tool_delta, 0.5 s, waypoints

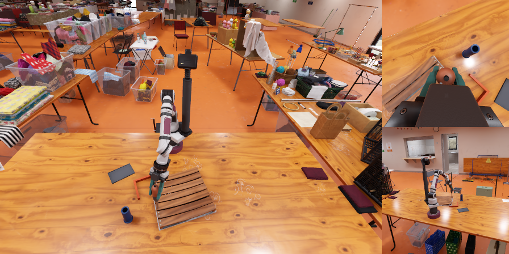R -137 791 463, -19 91 -38, -90 0 45, 34. Camera 979, 3 62 78, 100 -5 0

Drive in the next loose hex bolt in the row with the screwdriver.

R498500504500499500466
